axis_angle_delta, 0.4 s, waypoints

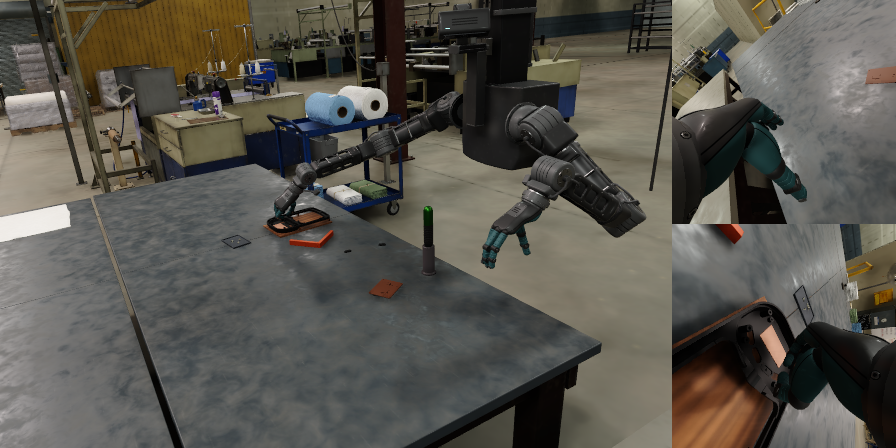R 688 -529 40, 5 -52 -85, 93 34 -15, 4, tips 18 33 106, 18 60 108, 7 43 74, -10 41 66. L 354 529 226, 0 0 -100, -100 0 0, 96, tips 15 12 123, 21 -106 124, 4 -106 125, -13 -107 122. Base. Camera 1066 1469 772, -27 -89 -36, -95 32 -8

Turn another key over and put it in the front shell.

right position: -0.1 0.0 3.9; gripper: 0.4; index: 0.0 0.0 0.0; middle: 0.0 0.0 0.0; ring: 0.0 0.0 -0.1
base: 0.0 0.0 0.0
